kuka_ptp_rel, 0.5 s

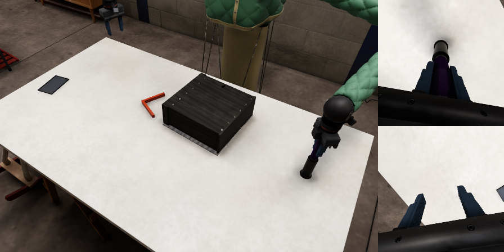R joints 64 81 -68 128 -95 89 -28, 559 -435 1045, 0 0 -100, 96 -27 0, 59. L joints 67 79 -82 96 84 -76 -40, 678 661 918, 0 0 -100, 83 55 0, 27. Torso joints 753. Base. Camera 1524 628 1758, -59 -38 -71, -54 84 0

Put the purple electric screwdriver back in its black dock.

L: PTP_REL {A1 0.00, A2 -0.04, A3 0.03, A4 -0.02, A5 -0.05, A6 0.03, A7 0.02}
L: GRIP(48.2)
